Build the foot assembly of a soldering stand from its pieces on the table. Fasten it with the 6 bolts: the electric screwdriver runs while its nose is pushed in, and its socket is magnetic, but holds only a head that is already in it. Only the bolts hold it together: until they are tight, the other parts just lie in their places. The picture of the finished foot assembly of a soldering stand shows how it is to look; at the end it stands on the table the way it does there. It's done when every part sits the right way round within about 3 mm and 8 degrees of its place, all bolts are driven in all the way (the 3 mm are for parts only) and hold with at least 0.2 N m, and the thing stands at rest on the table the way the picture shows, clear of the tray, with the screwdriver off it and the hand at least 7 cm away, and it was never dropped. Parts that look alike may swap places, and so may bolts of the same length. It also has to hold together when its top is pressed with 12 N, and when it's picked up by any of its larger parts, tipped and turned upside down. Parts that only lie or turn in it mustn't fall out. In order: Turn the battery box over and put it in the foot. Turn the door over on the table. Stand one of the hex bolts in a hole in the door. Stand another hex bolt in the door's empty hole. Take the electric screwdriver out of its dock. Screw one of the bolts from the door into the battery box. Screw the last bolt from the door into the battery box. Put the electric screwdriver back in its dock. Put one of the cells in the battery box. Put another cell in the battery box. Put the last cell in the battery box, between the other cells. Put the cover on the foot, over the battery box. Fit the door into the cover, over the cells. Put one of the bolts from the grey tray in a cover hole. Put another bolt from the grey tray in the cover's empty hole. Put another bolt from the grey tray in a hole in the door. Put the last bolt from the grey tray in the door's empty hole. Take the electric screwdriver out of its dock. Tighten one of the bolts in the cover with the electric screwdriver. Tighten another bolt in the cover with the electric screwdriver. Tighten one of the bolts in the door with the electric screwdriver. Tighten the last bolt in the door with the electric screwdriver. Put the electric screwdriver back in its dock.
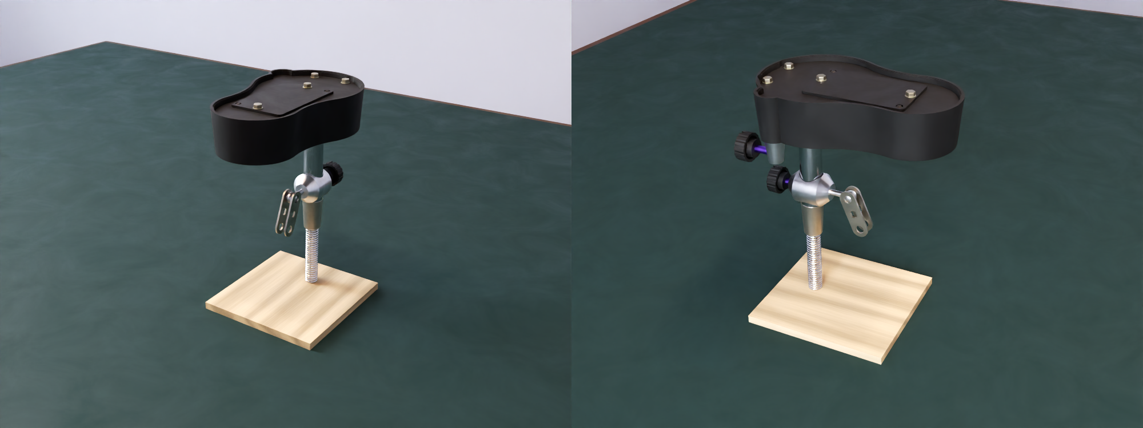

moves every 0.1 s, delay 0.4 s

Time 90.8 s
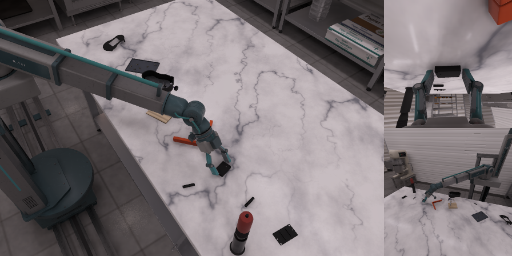C550 R522736408544581461566500575061e474684437

hold
hold
hold
R500500500500499500485
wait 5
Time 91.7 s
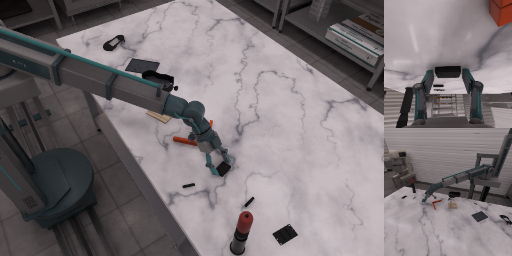C550 R522736408544581461566500575055e474684437

R500500500500500500491
hold
hold
hold
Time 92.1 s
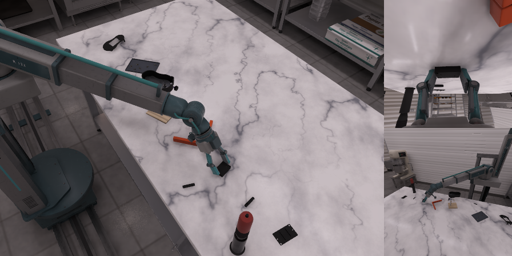C550 R522736408544581462565500576051e474684437

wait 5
R500499500
R500498500501501501500
R501495500504503504500
R502492499509506508500
R503490499515510513500
R503488498521516517500
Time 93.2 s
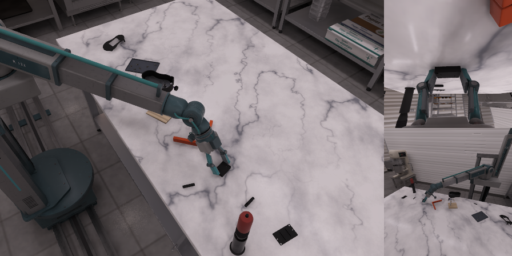C550 R522736408544581462565500576051e474684437

R503487498525523520500
R503488498528529520500
R503489498529533518500
R502492498530537515500
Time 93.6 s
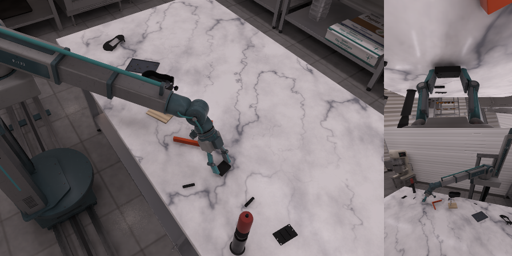C550 R523734408534588467571499571051e481678433

R501494498530539512500
R500496498530540509500
R500498498530541505500
R500498499530541502500
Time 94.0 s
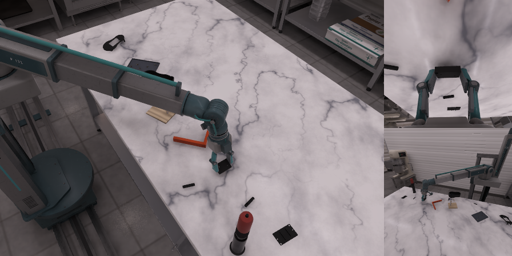C550 R523731407509599488588497547051e496670420

R499500498530540498500
R499501498531539495500
R498503497532538491500
R497505496533536488500
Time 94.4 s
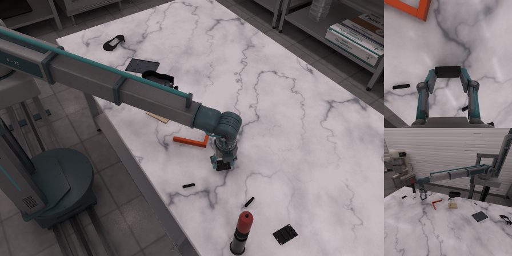C550 R523730407502598517600497505051e499671404

R496507496532531486500
R496507496530526484500
R496507496525520485500
R497506496520514488500
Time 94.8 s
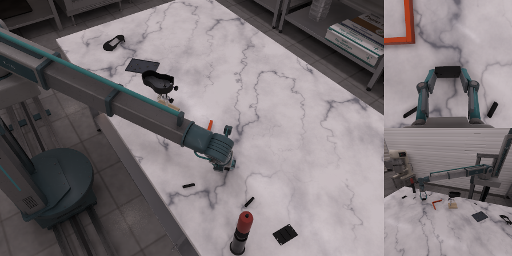C550 R523730408519588544593498463051e487678391

R498504497513508491500
hold
hold
hold
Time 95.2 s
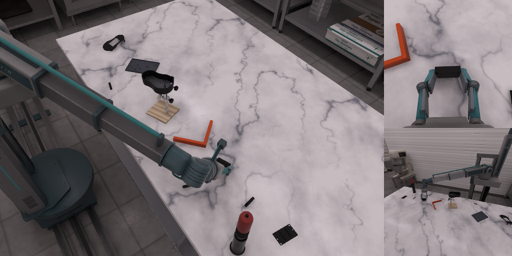C550 R522732407546566559579500439051e473690384

hold
hold
hold
hold
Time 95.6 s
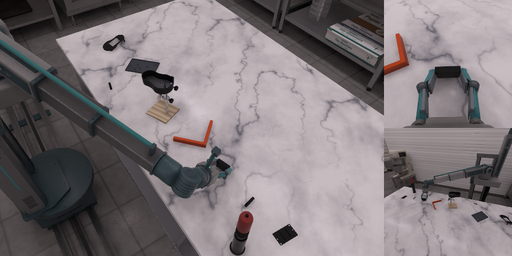C550 R522733406553558562576500435051e471694383

hold
R500501500
R500502500
R500505500
R500507500
R500507500
R500505500
R500500500
hold
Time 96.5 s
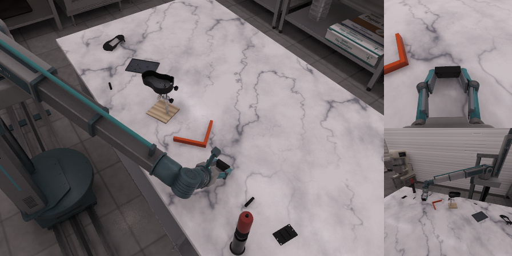C550 R522734406553558562576500435051e471695383

hold
hold
hold
hold
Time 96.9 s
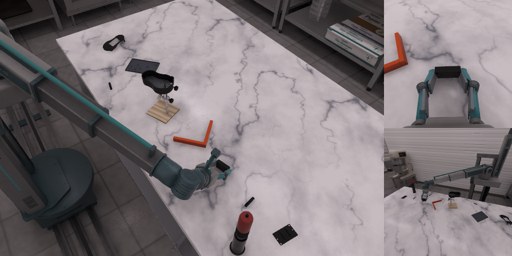C550 R522734406553558562576500435051e470695383

R500500500500500500521
hold
hold
hold
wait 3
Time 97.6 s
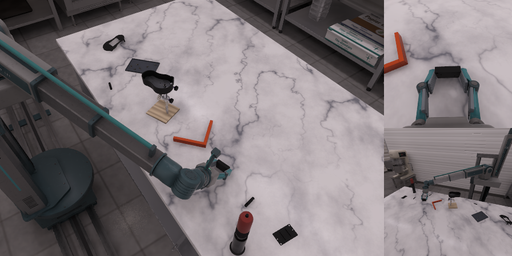C550 R522734406553558562576500435058e470695383

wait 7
R500500501498500502500
R501499501495500505500
R502498502489500510500
R503496503483499515500
R503496504476499520500
